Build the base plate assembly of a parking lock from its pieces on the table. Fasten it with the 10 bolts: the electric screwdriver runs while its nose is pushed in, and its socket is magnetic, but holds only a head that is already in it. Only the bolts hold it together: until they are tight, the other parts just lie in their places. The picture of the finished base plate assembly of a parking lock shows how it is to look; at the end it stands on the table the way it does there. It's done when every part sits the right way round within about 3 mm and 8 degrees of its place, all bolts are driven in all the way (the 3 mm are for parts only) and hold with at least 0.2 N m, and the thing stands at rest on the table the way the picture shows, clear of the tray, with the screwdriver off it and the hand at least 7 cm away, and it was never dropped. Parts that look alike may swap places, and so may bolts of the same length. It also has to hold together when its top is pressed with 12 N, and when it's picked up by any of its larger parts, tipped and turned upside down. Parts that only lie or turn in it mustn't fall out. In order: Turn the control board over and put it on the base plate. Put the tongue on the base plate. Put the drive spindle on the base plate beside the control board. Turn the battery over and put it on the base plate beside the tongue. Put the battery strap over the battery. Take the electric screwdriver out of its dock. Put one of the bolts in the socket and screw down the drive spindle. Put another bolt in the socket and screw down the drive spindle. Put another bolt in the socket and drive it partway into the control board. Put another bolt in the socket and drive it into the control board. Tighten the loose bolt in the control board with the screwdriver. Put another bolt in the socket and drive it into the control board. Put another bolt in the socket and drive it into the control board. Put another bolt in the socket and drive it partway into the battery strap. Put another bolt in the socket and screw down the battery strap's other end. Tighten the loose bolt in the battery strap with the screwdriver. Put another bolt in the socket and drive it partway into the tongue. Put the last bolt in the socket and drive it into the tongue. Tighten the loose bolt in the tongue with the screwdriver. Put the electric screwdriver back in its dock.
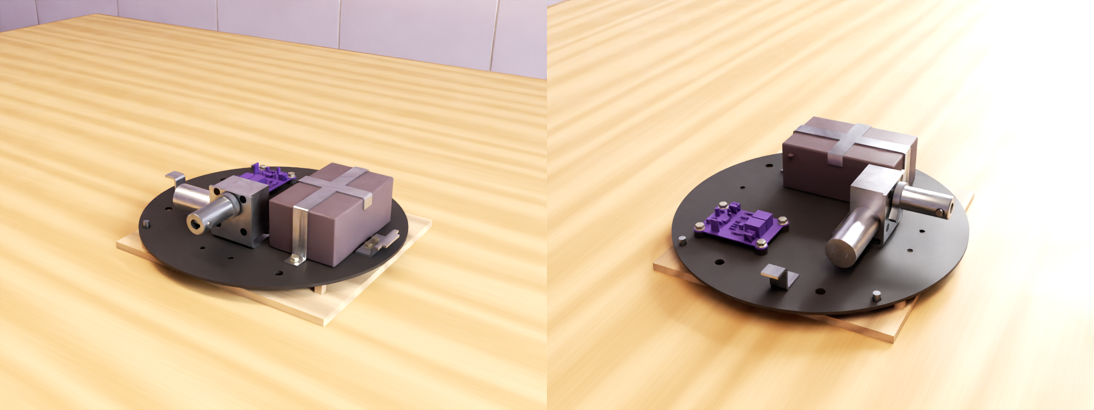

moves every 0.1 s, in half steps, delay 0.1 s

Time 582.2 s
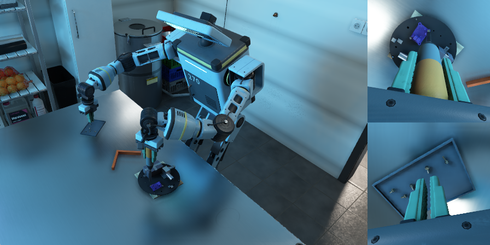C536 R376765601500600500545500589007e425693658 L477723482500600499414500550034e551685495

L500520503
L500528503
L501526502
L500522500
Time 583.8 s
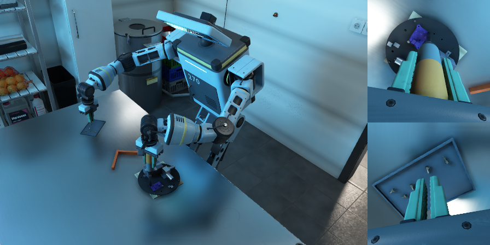C536 R376765600500600500545500589007e425693658 L476732482500600499414500550034e552690496

L500514500
L500514500
hold
L500512500
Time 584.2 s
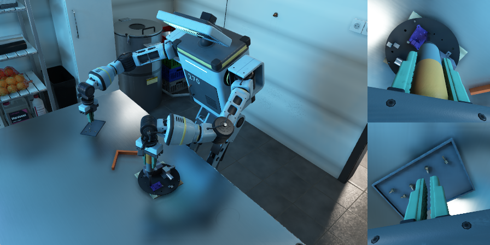C536 R376765601500600500545500589007e425693658 L476733483500600499414500550034e551690496

L500512500
L500512500
L500512500
L500514500
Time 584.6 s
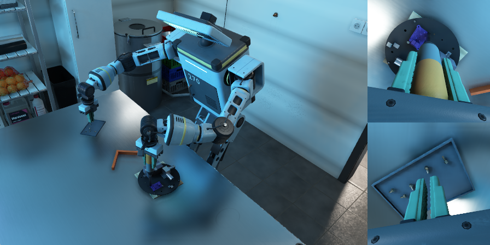C536 R376765601500600500545500589007e425693658 L476733483500600499414501550034e551690496

hold
L500512500
hold
hold
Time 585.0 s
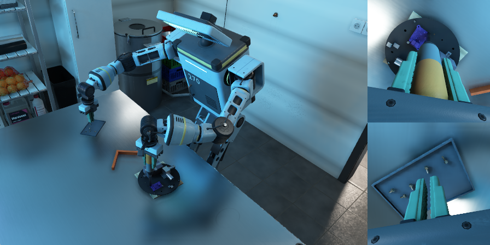C536 R376765601500600500545500589007e425693658 L476733483500600499414501550034e551690496

hold
hold
L500512500
hold
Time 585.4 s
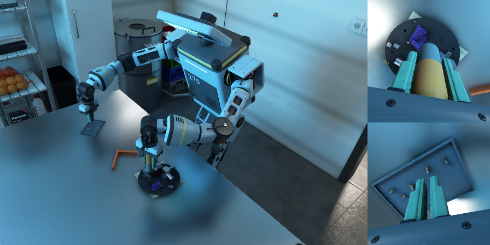C536 R376765601500600500545500589007e425693658 L476734483500600499414501550034e552690496

hold
L500512500
hold
L500512500
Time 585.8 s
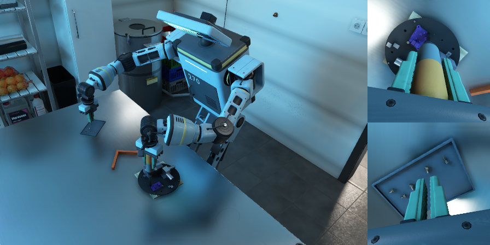C536 R376765601500600500545500589007e425693658 L476734483500600499414501550034e552690496

hold
L500512500
hold
L500514500
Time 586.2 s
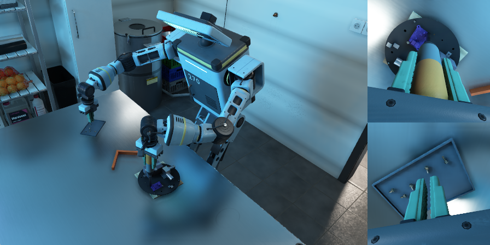C536 R376765601500600500545500589007e425693658 L476734483500600499414501550034e552690496

hold
hold
L500512500
hold
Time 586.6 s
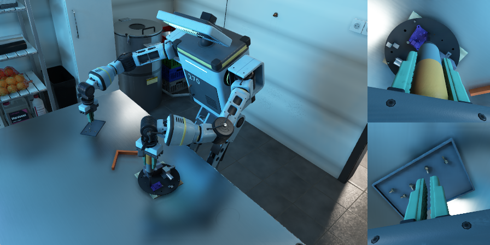C536 R376765601500600500545500589007e425693658 L476734483500600499413500550034e551690496

hold
hold
hold
hold
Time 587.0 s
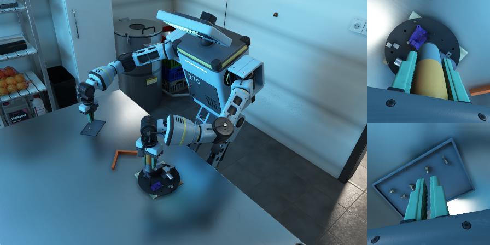C536 R376765601500600500545500589007e425693658 L476734483500600499414501550034e552690496

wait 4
Le493546520
hold
L500514500
hold
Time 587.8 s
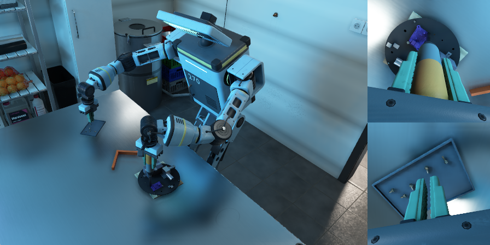C536 R376765601500600500545500589007e425693658 L476734483500600499414501550033e550695499

hold
hold
hold
hold
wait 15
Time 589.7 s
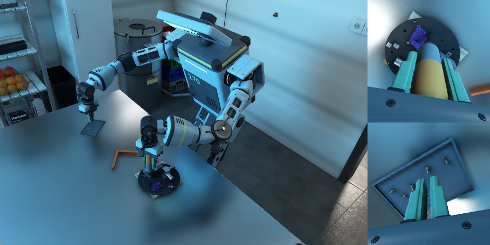C536 R376765601500600500545500589007e425693658 L476734483500600499414501550034e550695499

hold
R500510500
R502522499500498500500
R500530497499496498500
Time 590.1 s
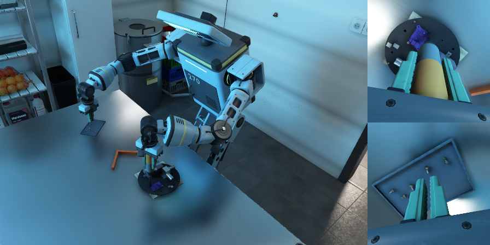C536 R376765601500600500545500589007e425693658 L476734483500600499414501550034e550695499

R500534497499496498500
R500528500500496500500
R499518498
R499508498
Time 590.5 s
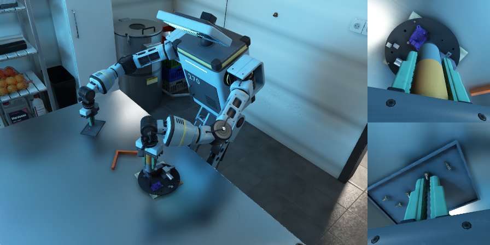C536 R377772601500600500542500591007e427696655 L476734483500600499414501550034e550695499

hold
hold
R500502500500500500497
hold
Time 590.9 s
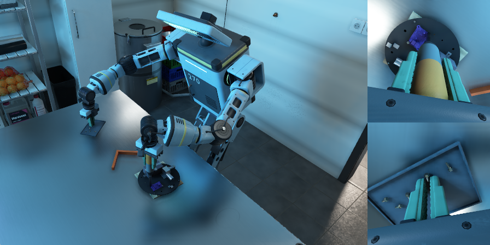C536 R377773600500600500542500591006e427696655 L476734483500600499414501550034e550695499

R499502498
hold
R499502498500500500497
hold
hold
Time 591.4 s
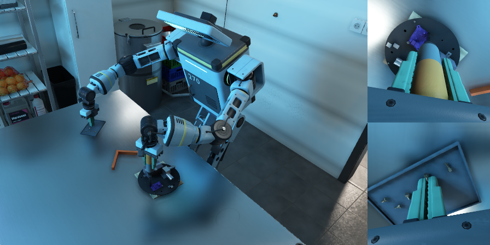C536 R377773601500600500542500591002e427696655 L476734483500600499414501550034e550695499

R499502498500500500504
hold
hold
hold
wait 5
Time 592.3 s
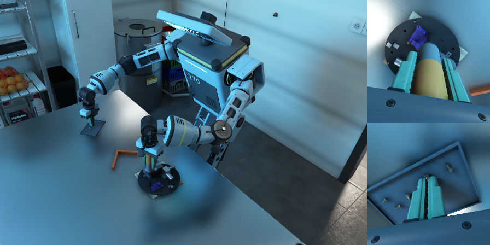C536 R377773601500600500542500591002e427696655 L476734483500600499414501550034e550695499

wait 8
R499498498 L500510500
R497492500 L500506500
R500474497499504498500 L500498500
R506454495498508497500 L500490500
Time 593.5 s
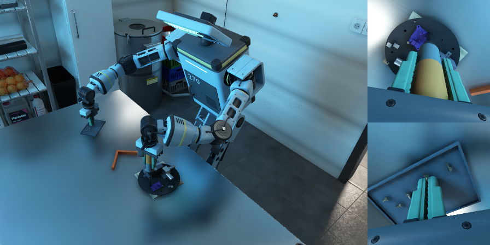C536 R377771601500600500542500591002e427696655 L476733483500600499414501550034e550695499

R518450487494522492500 L500478500
R533462478490542487500e493486518 L500458500e500476493
R549476465487560480500 L501438502e499454486
R554486459486570475500 L503430500e501442482
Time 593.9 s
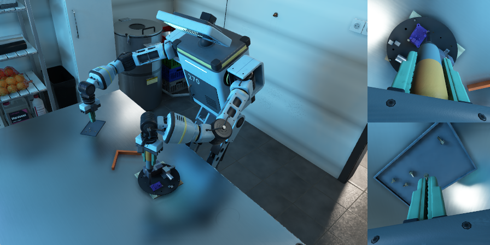C536 R382762596506600493562502578002e425693659 L476727483500600499414500551034e550693498

R558494454487576470500 L500422503500496500500e500434483
R562496453489576466500 L499420508502488499500e498432487
R562492453492574463500 L492432519502470499500e495436494
R562494453495574461500 L485458534500448500500e492446499
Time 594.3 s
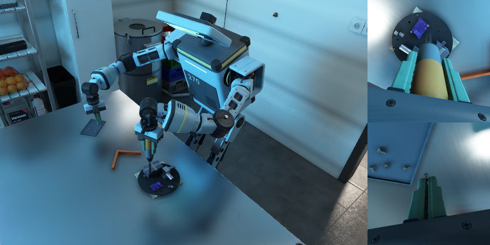C536 R395760586520595477593488533002e426695662 L476711484500600500410500544034e550679494

R559494453497572457500 L475480549500428500500e486462505
R559494453499570453500 L470492560501416502500e480478510
R558496454503568450500 L469498566501412502500e477482512
R557490452504566449500 L472496566500410500500
